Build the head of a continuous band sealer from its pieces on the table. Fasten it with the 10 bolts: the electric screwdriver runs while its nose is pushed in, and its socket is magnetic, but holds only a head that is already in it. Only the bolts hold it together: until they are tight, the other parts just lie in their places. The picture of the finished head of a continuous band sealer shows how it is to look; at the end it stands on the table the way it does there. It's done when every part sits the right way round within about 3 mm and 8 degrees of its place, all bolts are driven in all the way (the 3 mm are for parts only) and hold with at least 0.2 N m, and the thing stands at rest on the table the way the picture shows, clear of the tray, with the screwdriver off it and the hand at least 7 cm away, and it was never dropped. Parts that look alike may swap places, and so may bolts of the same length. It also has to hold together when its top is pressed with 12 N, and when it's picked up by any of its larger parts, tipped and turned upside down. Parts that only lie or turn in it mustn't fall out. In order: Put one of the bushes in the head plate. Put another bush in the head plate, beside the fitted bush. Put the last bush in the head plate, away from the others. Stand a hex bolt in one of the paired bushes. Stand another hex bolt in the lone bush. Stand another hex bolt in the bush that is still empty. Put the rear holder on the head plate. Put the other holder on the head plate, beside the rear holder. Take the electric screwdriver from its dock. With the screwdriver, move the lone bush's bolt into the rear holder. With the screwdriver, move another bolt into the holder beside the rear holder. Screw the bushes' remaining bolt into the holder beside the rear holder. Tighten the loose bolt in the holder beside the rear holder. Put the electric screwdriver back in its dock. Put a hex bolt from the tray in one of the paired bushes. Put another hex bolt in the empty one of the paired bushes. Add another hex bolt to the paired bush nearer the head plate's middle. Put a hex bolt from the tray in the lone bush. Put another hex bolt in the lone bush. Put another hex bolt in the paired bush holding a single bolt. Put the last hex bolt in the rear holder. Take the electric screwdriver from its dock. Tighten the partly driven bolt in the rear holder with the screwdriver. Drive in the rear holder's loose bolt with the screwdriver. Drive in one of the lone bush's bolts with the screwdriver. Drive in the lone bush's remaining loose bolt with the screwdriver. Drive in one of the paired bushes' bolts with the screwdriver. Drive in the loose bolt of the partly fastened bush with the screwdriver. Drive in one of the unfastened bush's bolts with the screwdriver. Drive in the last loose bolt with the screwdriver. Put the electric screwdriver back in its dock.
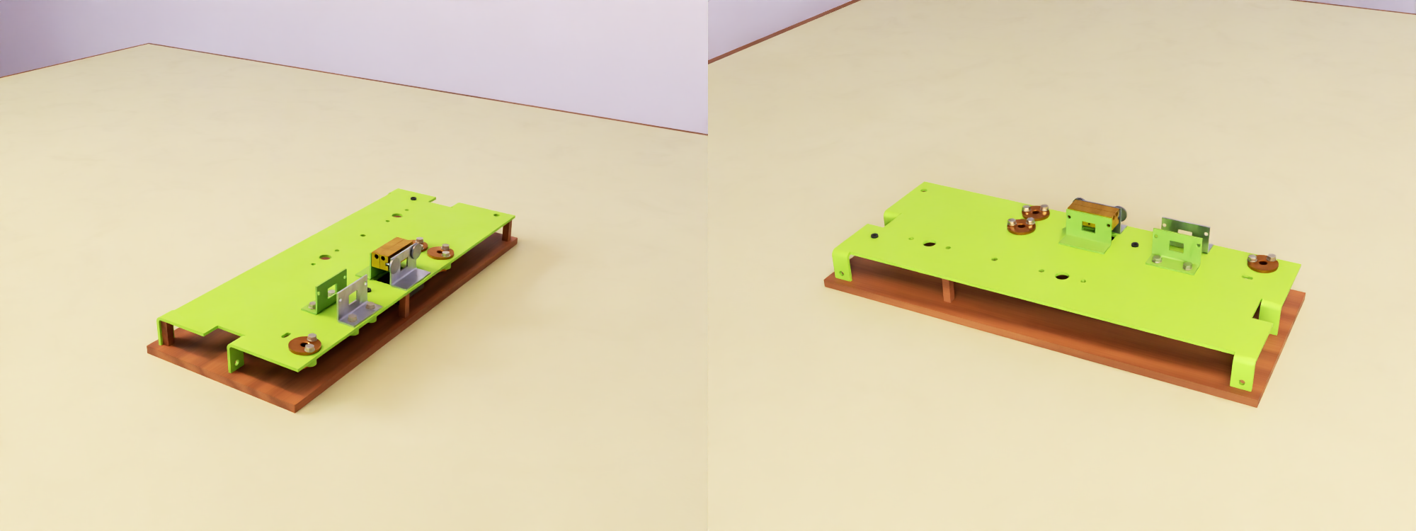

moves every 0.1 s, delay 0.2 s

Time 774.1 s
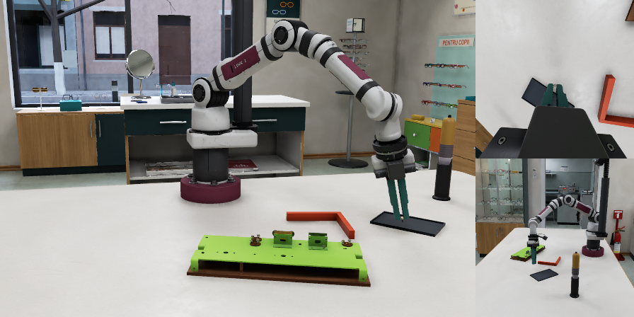C511 R589583501522597504403522506007

R485492482476477507500
R486492483477476506500
R485492483478474506500
R485492483479473505500
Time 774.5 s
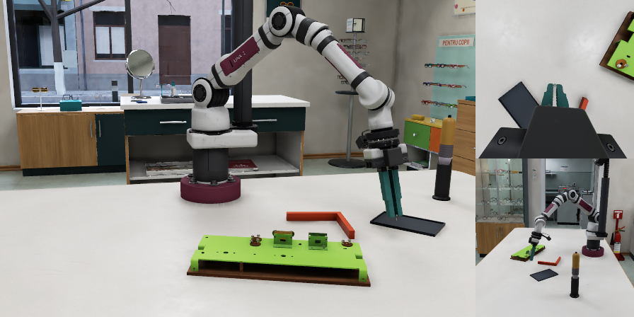C511 R583579493517596477405509469007

R484491483481472504500
R483491484483471502500
R482492484485470501500
R482493485487470500500
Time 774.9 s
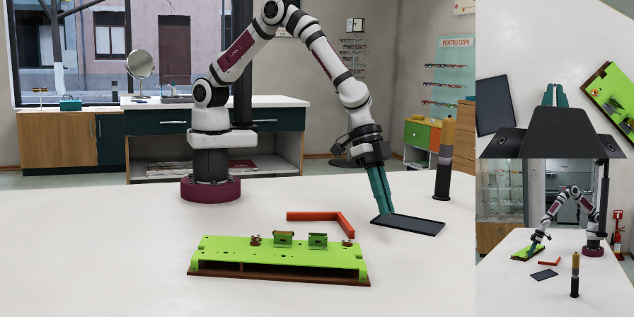C511 R576575486526588459426491434007

R482494485489471499500
R483495486491471498500
R483496487493469498500
R482497488494468499500
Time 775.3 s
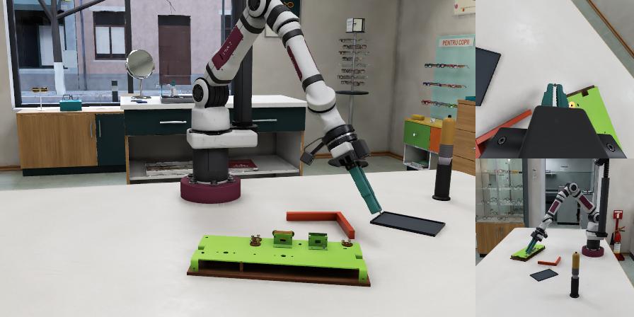C511 R569573480545580460459479411007

R481498490494467499500
R480499492495467500500
R480500492495467501500
R480502492494467504500
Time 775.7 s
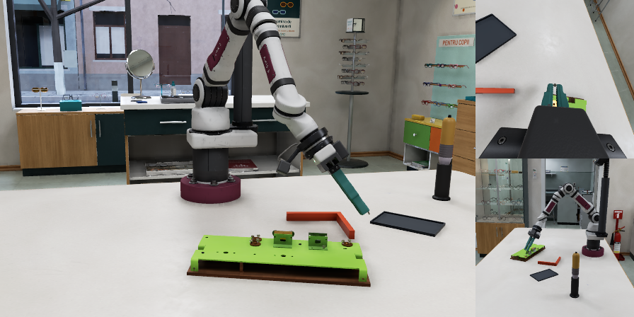C511 R562572476560577477498472404007

R480503493493468506500
R480503493493469508500
R481504492494469510500
R482505492494470513500
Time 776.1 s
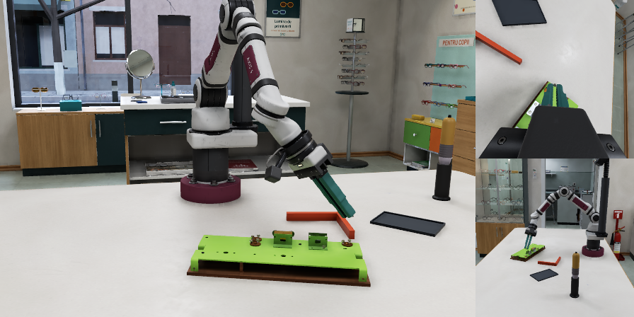C511 R553573473559581501548466420007

R481507492493471515500
R481507492493472516500
R482508491494473517500
R483507492495475518500
